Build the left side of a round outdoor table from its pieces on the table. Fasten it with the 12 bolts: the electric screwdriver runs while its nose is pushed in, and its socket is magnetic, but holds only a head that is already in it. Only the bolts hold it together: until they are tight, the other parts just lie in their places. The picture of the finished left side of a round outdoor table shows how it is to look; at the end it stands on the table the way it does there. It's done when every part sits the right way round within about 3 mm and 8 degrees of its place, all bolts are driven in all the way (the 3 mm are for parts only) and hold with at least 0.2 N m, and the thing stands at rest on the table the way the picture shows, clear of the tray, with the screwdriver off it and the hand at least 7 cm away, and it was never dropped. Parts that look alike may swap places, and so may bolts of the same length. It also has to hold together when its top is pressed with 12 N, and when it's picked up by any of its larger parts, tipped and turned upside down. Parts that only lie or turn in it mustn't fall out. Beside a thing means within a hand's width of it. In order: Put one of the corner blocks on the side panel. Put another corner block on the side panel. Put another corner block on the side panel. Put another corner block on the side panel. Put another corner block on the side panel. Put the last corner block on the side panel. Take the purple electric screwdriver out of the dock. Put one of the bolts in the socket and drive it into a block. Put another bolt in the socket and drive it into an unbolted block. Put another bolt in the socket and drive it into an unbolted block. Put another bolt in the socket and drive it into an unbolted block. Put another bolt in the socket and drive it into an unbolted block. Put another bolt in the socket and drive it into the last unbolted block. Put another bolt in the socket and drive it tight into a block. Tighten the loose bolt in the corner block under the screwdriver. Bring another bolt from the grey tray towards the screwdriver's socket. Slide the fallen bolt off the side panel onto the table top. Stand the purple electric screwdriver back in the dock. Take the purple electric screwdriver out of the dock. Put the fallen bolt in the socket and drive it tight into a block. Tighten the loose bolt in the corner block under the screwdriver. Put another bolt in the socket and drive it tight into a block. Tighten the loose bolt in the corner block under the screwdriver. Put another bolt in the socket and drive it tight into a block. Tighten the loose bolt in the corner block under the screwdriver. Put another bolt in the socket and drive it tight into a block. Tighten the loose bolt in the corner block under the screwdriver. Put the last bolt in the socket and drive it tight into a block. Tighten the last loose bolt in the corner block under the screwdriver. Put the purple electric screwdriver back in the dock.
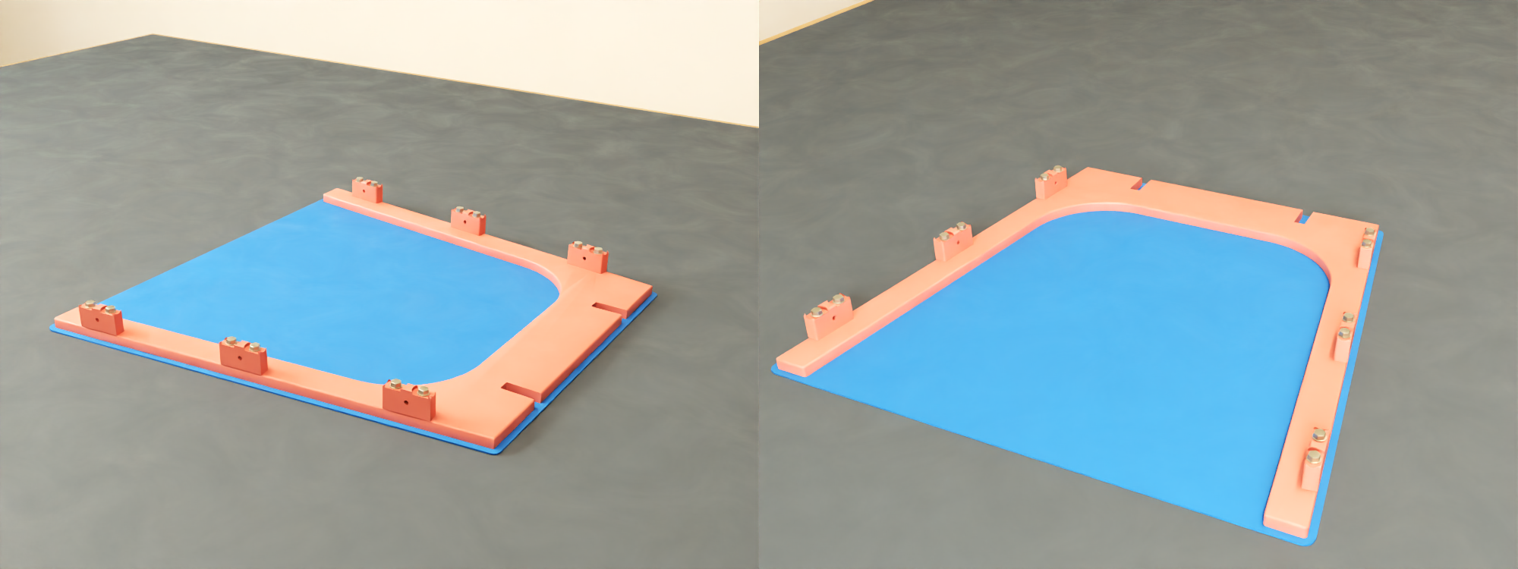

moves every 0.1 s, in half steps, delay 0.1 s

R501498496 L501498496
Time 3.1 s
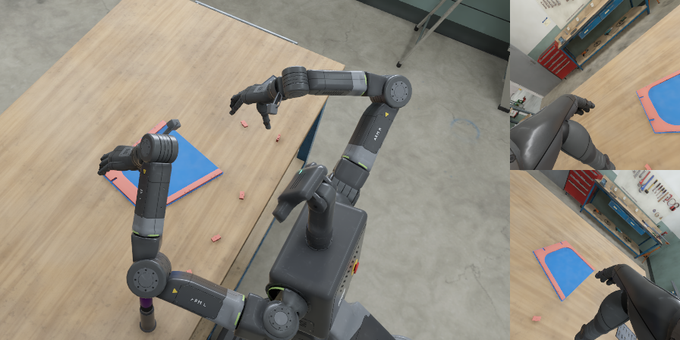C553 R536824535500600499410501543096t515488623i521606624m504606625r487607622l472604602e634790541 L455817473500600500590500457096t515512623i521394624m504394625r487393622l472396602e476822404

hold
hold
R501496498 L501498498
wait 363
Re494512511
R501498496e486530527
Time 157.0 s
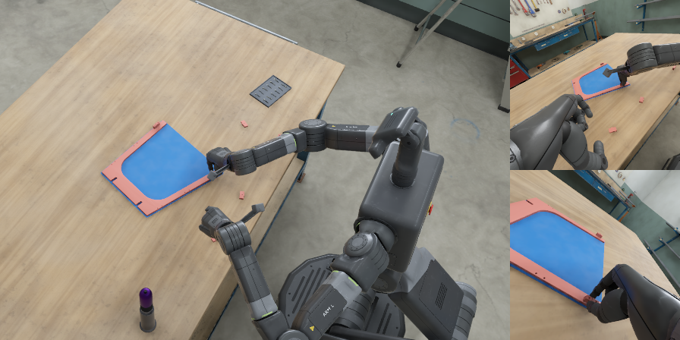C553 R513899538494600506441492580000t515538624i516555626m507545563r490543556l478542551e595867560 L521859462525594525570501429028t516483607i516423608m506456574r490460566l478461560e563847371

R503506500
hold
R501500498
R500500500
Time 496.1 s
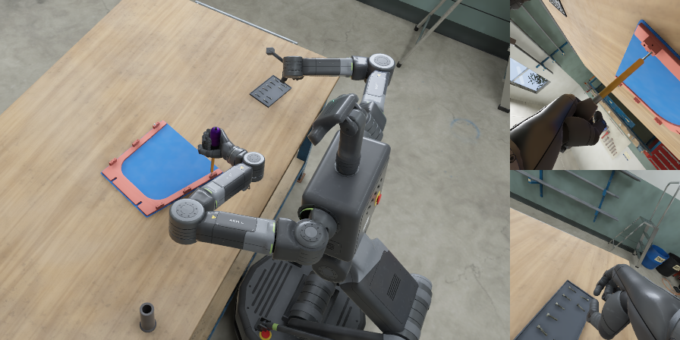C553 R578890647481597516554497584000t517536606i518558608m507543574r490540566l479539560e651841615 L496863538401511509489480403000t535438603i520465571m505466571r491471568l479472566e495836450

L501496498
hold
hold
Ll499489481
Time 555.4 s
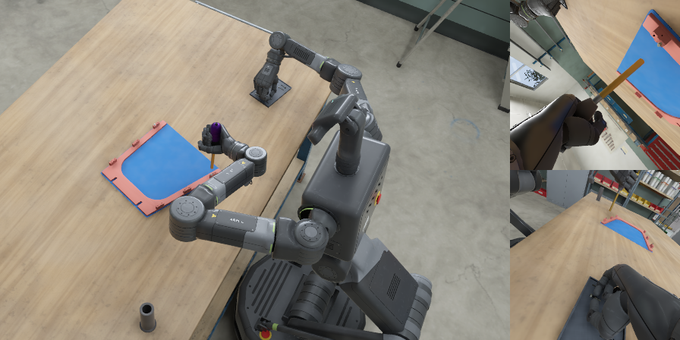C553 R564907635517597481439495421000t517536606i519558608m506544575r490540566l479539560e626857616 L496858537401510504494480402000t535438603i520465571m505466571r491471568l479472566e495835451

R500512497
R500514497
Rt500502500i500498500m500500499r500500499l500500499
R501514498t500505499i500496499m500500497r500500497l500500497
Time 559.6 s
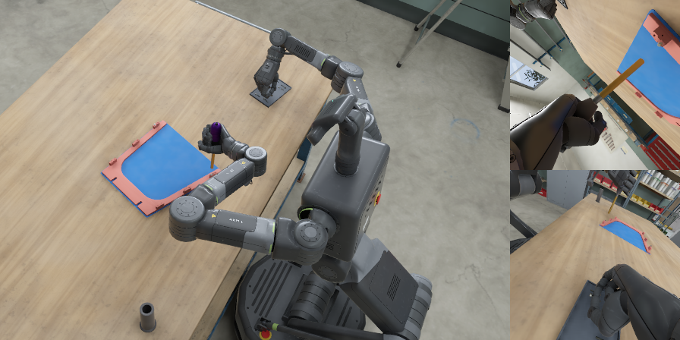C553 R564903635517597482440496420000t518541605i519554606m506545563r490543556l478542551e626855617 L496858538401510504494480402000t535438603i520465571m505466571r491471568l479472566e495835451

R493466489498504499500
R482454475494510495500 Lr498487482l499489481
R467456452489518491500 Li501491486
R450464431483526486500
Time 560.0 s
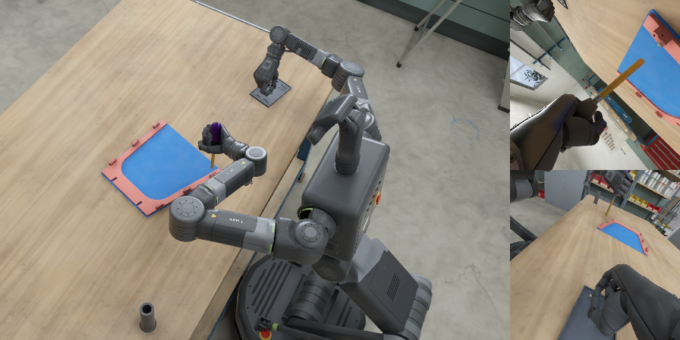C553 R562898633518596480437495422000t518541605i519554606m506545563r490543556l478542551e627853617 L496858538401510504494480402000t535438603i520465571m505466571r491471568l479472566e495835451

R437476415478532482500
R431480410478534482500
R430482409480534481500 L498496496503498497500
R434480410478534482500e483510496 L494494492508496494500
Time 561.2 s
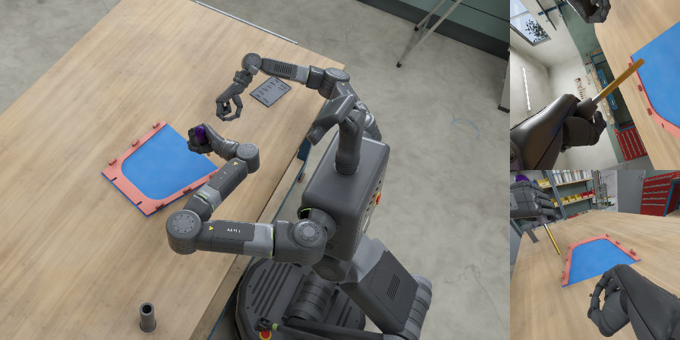C553 R524885581520567429403506478000t518541605i519554606m506545563r490543556l478542551e615860614 L487853528407534489516513402000t535438603i519465571m505466571r491471568l479472566e495841443

R439484414480534484500 L471492482536474475500i501492485
R447486423481528485500 L487516503528482482500
R458488437484524487500 L501530521516490490500
R470490455489518491500 L507530526507496495500m501489485
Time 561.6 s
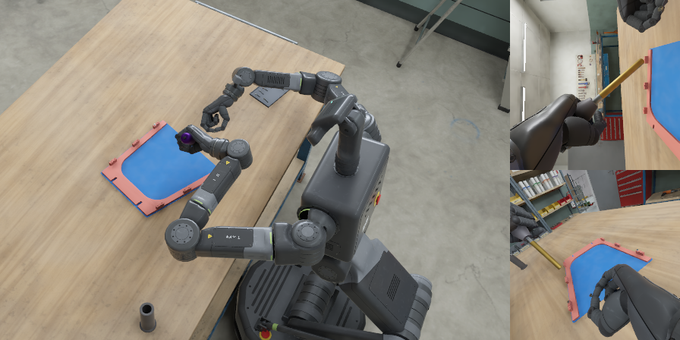C553 R511882564510555417401516499000t518541605i519554606m506545563r490543556l478542551e608863612 L481852525416552485536532412000t535438603i519465571m505466571r491471568l479472566e495845441

R480490468492512494500e484494497 L509522520r499487482
R486494479495508496500 L508514512
R491496485497506497500 L505506507
R498498490 L505500504i502492485l499489482
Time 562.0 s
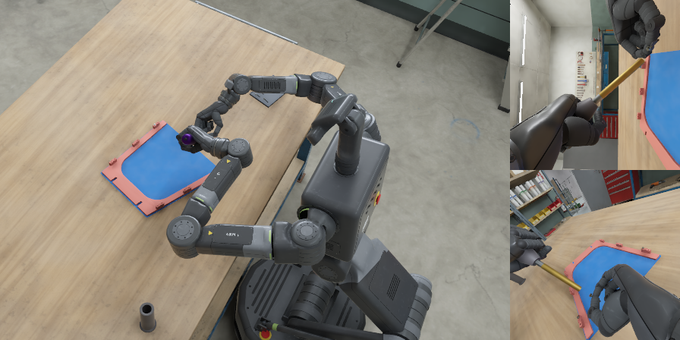C553 R506881557505549413403522507000t518541605i519554606m506545563r490543556l478542551e605863611 L482858529417554485538533414000t535438603i519465571m506466571r491471568l479472566e496849445

R499498494 L503498503m500489485
R501498496 L503498500
hold
R501496498
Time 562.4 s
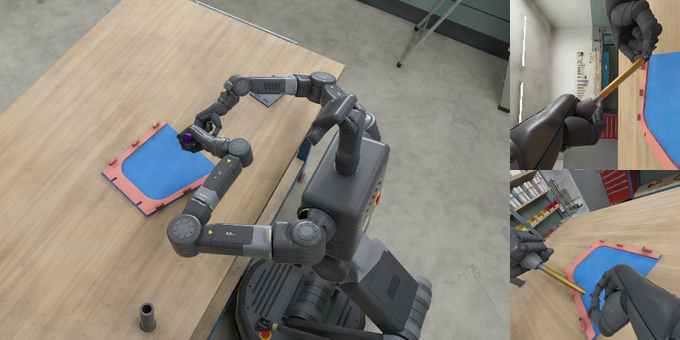C553 R505881556504548413403522508000t518541605i519554606m506545563r490543556l478542551e604863611 L482859530417554485538533414000t536438603i520465571m506466571r491471568l479472566e496849446

R501496498 Lm499489485
hold
hold
hold
Li501492485
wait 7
Ri503485489 Ll498489482
L501496498500498497500
L496496502496496492500m500489484e498490509
L495496503494496488500
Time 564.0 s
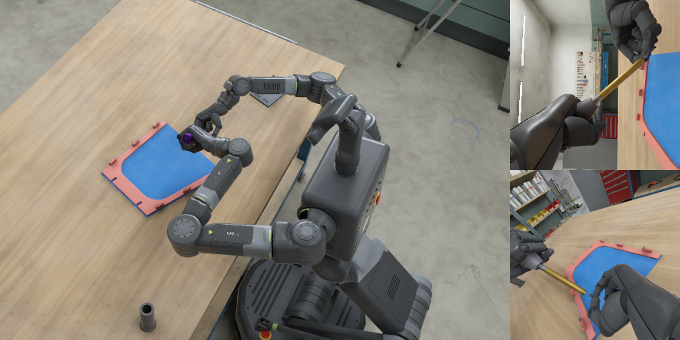C553 R505881556504548413403522508000t518541605i519554606m506545563r490543556l478542551e604863611 L482859530418555484539533414000t535438603i520465571m505466571r491471568l479472566e496849447

Ll499489482
hold
L503498500
L504500501
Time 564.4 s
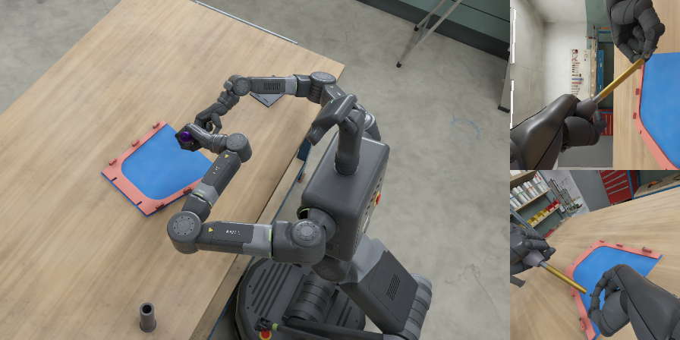C553 R505881556504548413403522508000t518541605i519554606m506545563r490543556l478542551e604863611 L482859531421558481541529414000t535438603i520465571m505466571r491471568l479472566e496848448

L504504501
L504504501
Rt501514492 L503502503
L503500503
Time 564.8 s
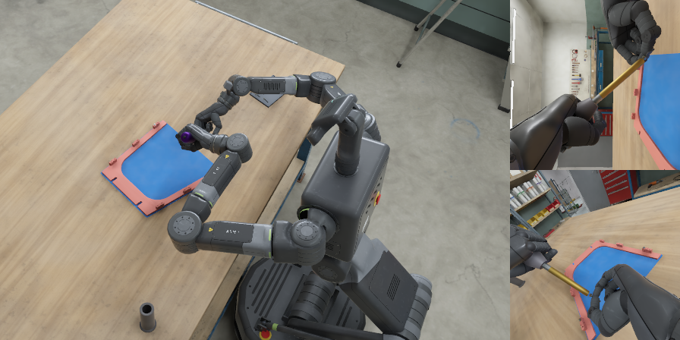C553 R505881556504548413403522508000t518541605i519554606m506545563r490543556l478542551e604863611 L482860531421558482541529414000t535438603i520465571m505466571r491471568l479472566e496849449

L502500501
L502500501
hold
L500498497
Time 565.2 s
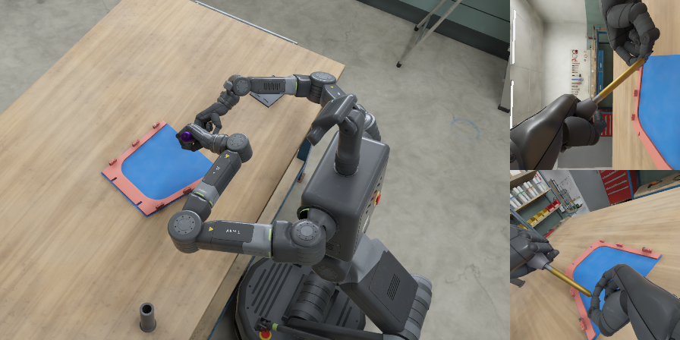C553 R505881556504548413403522508000t518541605i519554607m506545563r490543556l478542551e604863611 L482861532421558482541529414000t535438603i520465571m505466571r491471568l479472566e497849449

hold
hold
L502496494r498487483
hold
hold
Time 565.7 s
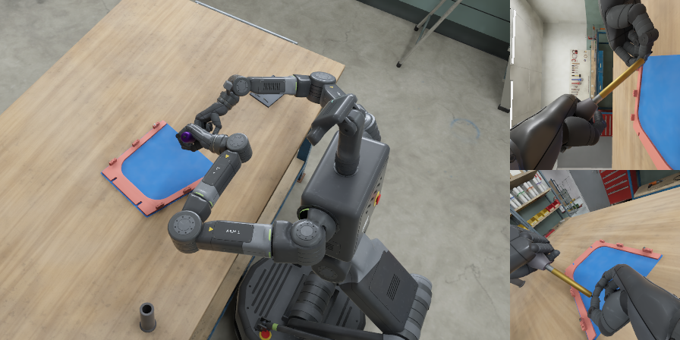C553 R505881556504548413403522508000t518541605i519554607m506545563r490543556l478542551e604863611 L482861532421558482541529413000t535438603i520465571m505466571r491471568l479472566e497849449

L503496497
L504496498
hold
L503496500
hold
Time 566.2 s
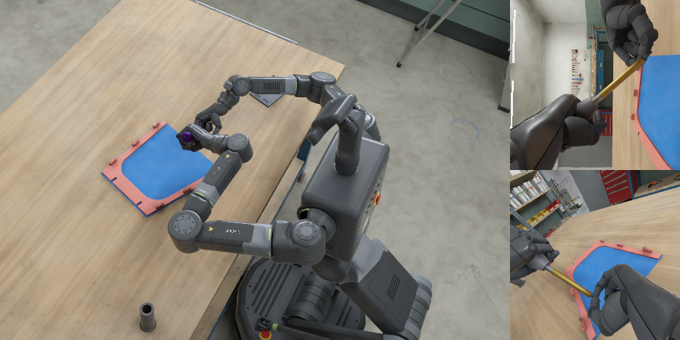C553 R505881556504548413403522508000t518541605i519554607m506545563r490543556l478542551e604863611 L482861532421558481541529414000t535438603i520465571m505466571r491471568l479472566e497849450

hold
L500494500
L500496500
hold
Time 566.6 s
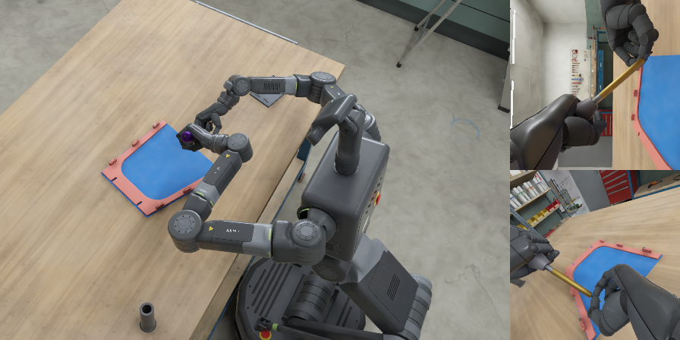C553 R505881556504548413403522508000t518541605i519554607m506545563r490543556l478542551e604863611 L482861532421558481541529414000t535438603i520465571m505466571r491470568l479472566e497849450

hold
hold
L503498497r499487482
Ri503485488
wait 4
L503496497500498500500
hold
L501496498l500489481
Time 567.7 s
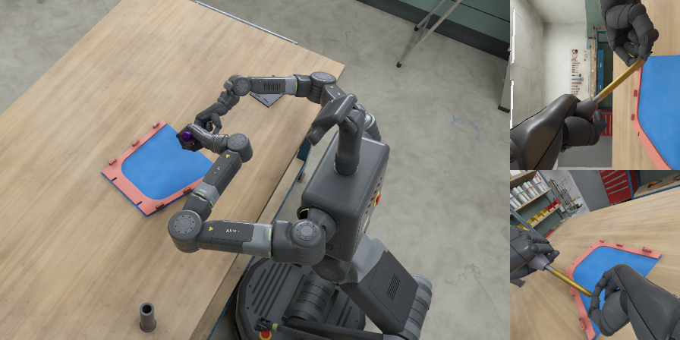C553 R505881556504548413403522508000t518541605i519554607m506545563r490543556l478542551e604863611 L482861532421558481542529414000t535438603i520465571m505466571r491471568l479472566e497849450

hold
hold
R501498496t501508496i502491494
Rt500501500i500499500 Ll499489482
Rt500499500i500501500
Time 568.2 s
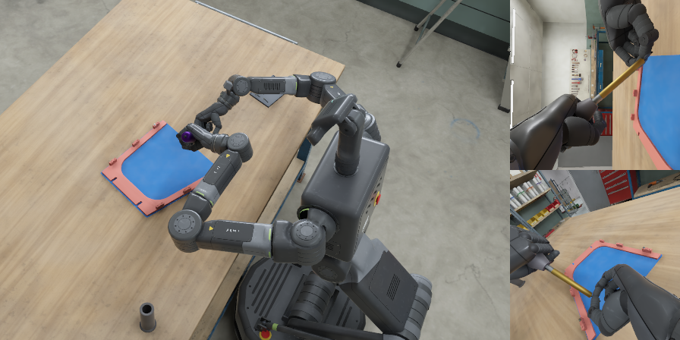C553 R505881556504548413403522508000t518541605i519554607m506545563r490543556l478542551e604863611 L482861532421558481542529414000t535438603i520465571m505466571r491471568l480472566e497849450

Rt500498500i500502500
Rt500497500i500503500
R501498498t500496500i500503500
Rt500496500i500504500m500500501
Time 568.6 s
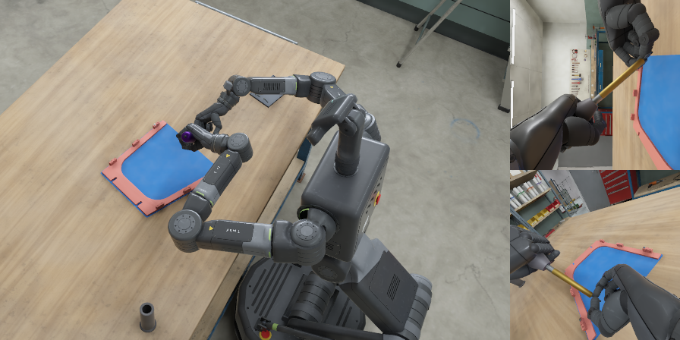C553 R505881556504548413403522508000t518540605i519556607m506545563r490543556l478542551e604863611 L482861532421558481542529414000t535438603i520465571m505466571r491471568l479472566e497849450

Rt500496500m500499505r500499502l501498503
Rt500497501i499503501m500500506r500498506l501498506
Rm500500506r500498505l500499504
Rm500500506r500497504l500499502 Ll498489482
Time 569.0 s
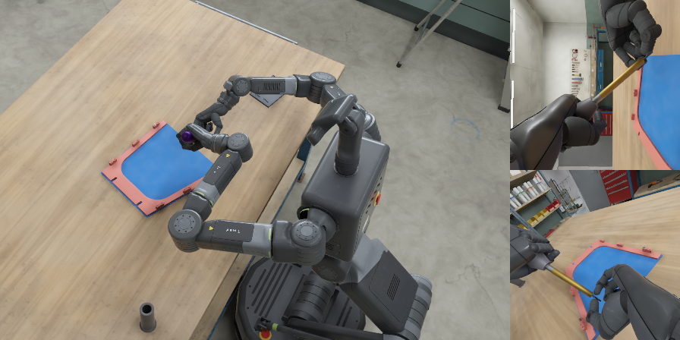C553 R505881556504548413403522508001t518535605i519559607m506544566r490542557l479541552e604863611 L482861532421558481542529414000t535438603i520465571m505466571r491471568l479472566e497849450

Rt500499500m500499504r500498503l500500502
Rm500499504r500499503
Rm500500502l500500502
Rl500500502 Ll499489482
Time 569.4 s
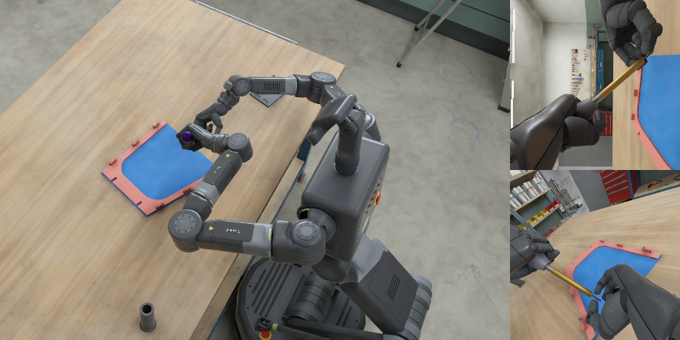C553 R505881556504548413403522508003t518534606i518561608m506543573r490539564l479540557e604863611 L482861532421558481542529414000t535438603i520465571m505466571r491471568l479472566e497849450

Rr500501501 Lr498487482
Rr500501502l500500502
hold
hold
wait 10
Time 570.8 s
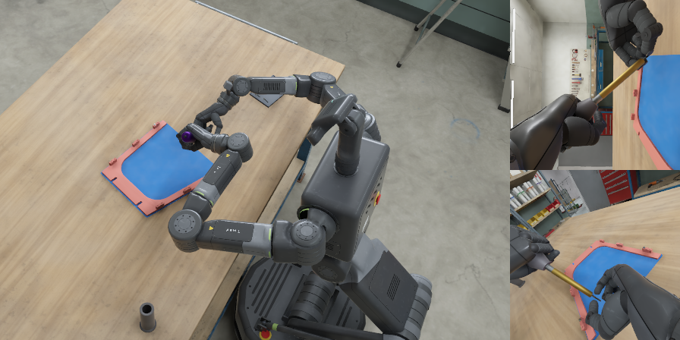C553 R505881556504548413403522508004t518533606i518561608m506544574r490540566l479539560e604863611 L482861532421558481542529414000t535438603i520465571m505466571r491471568l479472566e497849450

hold
hold
hold
hold
hold
hold
Lr499487483
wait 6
Lm501490484
Li501491486
Ll499489482
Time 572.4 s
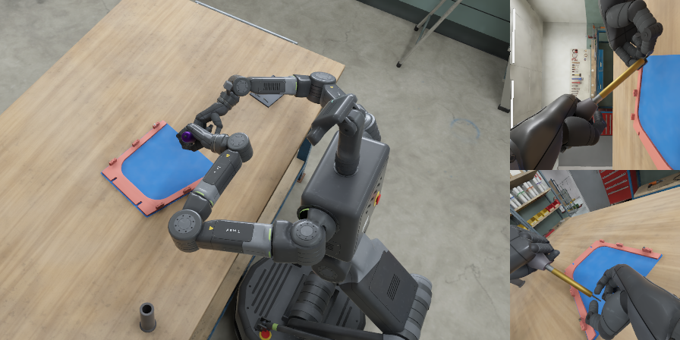C553 R505881556504548413403522508004t518533606i518561608m506544574r490540566l479539560e604863611 L482861532421558481542529414000t535438603i520465571m506466571r491470568l479472566e497849450

Lr499487482
hold
Lm500489484
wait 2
R503498503 L499492494
R506500515501502498500 L497484487m499489484r498487482
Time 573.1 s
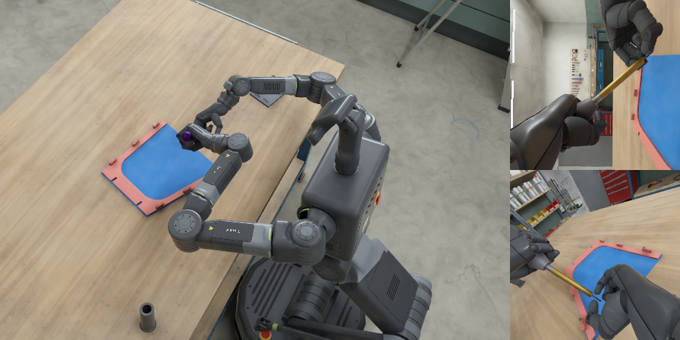C553 R505881556504548413403522508004t518533606i518561608m506544574r490540566l479539560e604863611 L482861532421558481542529414000t535438603i520465571m506466571r491470568l479472566e497849450

R513502531503508497500i500499499 L488474483500502500500
R526502547505518494500t500505498i501495497m500500499r500500499l500500499 L473468486495506503500
R543502564510532488500t501510496i502490495m500500497r500500497l500500497 L453470503488512508500e493470477
R559502576515544481500t501514493i502487493l501500497 L435480529480518515500
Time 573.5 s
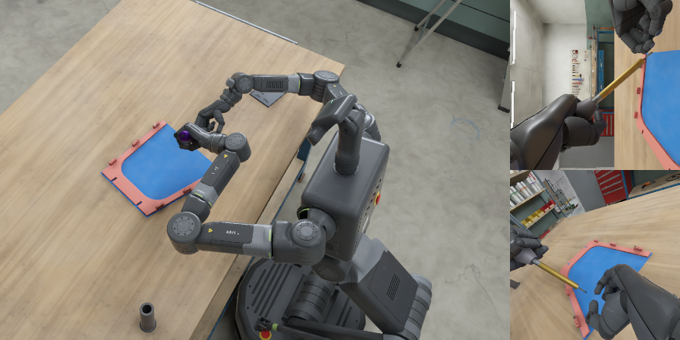C553 R507882562500550413404524514003t518534606i518560607m506544574r490540566l479539560e609862613 L480857530420557481540528413000t535438603i519464571m505466571r491471568l479472566e496847447

R568500584518552481500t501510495i502491496m500500497r500500497 L424490549476522519500
R570502585518554478500t501506498i501495499m500500497r500500497l501501498 L419496558475524521500
R570502585518554478500t499494503i499505504m500500502r500500502l500500502 L419496561475524521500i502492485e499478517
R568502581518556478500t499494503m500500505r500500502l500500502 L421498559475526521500
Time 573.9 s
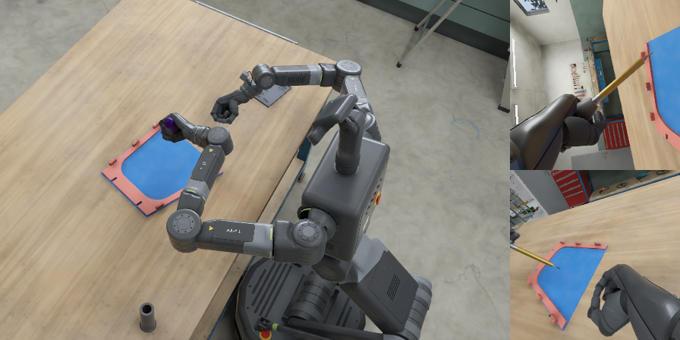C553 R519883579479560423418533547000t519542604i520553604m506544570r490540562l479540557e628851618 L465855539411544484525517405000t535438603i519464571m505466571r491471568l479472566e495842447

R566502580518556478500m500500505 L420500556475526521500
R566500580519556477500r500500502l500500502 L419500555475526521500e504480529
R566498580519554477500 L418500557475526521500m500489484
R567498583519556477500 L416502558475526521500
